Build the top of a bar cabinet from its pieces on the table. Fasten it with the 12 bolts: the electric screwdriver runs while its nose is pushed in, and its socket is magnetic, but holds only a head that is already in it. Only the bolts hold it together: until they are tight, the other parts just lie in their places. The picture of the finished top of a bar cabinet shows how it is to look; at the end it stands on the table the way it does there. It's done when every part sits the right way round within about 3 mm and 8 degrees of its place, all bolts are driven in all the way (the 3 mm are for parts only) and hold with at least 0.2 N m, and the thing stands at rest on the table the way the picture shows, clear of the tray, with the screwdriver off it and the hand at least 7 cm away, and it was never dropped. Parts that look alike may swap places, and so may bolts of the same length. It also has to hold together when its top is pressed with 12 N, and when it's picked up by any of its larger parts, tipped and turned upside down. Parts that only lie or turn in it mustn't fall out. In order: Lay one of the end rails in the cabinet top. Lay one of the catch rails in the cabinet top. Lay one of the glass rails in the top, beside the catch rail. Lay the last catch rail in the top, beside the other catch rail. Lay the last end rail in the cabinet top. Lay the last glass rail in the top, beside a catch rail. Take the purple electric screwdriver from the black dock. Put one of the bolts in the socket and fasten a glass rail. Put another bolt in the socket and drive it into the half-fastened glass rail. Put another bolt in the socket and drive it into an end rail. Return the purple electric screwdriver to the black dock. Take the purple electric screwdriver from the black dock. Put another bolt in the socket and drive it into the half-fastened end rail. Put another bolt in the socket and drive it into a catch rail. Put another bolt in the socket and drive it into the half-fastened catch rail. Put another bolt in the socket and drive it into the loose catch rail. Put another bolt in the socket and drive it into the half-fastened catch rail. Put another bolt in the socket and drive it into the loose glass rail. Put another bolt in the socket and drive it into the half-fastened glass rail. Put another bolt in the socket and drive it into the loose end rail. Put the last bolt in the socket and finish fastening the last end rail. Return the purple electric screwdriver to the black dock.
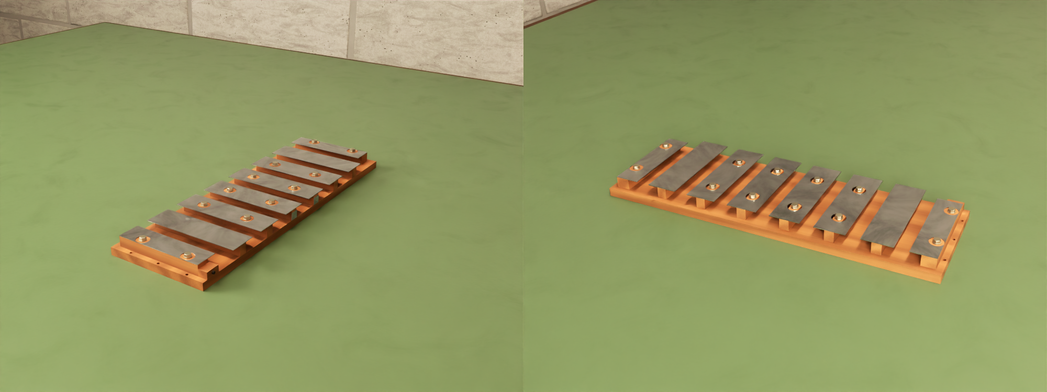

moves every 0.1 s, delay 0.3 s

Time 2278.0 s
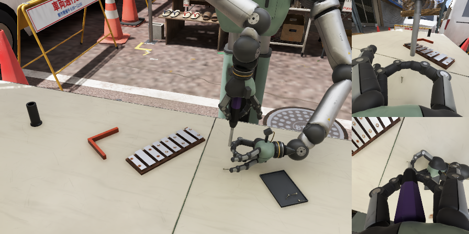C533 R547648474497600505596501529022t500478644i523587642m500517645r477578645e513553533 L548684473400501498498500600000t500507628i523423645m500497630r477422645e659639531

R461497527499491499500 L530498477505498466500
R460497527499491499500 L530501472506497461500e502455466
R459499527499491499500 L529505470506496458500
R460500527499491499500 L529506469505496456500
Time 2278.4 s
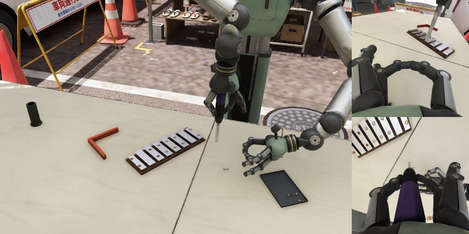C533 R534648482498600504592500538021t500478644i523587642m500517645r477578645e498549537 L559683467405531498496495600000t500507628i523423645m500497630r477422645e670631528

R461499527499490499500e466493524 L528508471504495456500
R461498528499490500500 L526509473503494458500
R463498528499491500500 L522511476502494462500
R467499525500492499500 L516513481501496470500
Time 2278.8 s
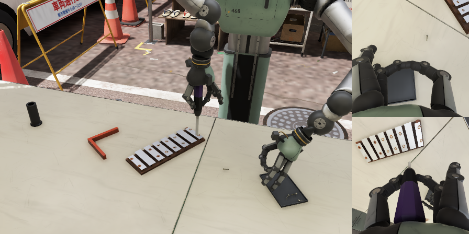C533 R514648494500600502585499553021t500478644i523587642m500517645r477578645e474545549 L575688453447585498483491598000t500507628i523423645m500497630r477422645e660609509

R471499520500493499500 L511516487500497478500
R480499513499495500500e483506514 L507517494500498487500
R488498509499497500500 L504516499
R495498505500498500500 L502513503
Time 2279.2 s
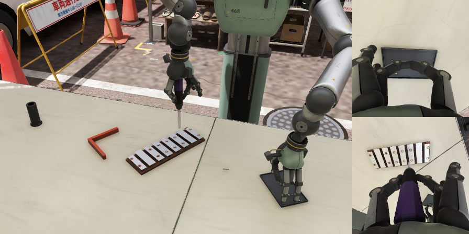C533 R499648504501600501577499563021t500478644i523587642m500517645r477578645e461544561 L584694443489599499473498596000t500507628i523423645m500497630r477422645e633601501

L501509503
L501504502
L501503503500500500500
R500499500
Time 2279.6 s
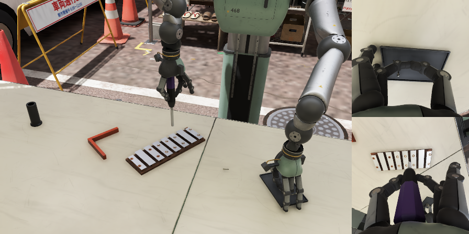C533 R495648506501600500575499566021t500478644i523587642m500517645r477578645e457545564 L585699443494600498472500596000t500507628i523423645m500497630r477421645e626602502

hold
hold
hold
hold
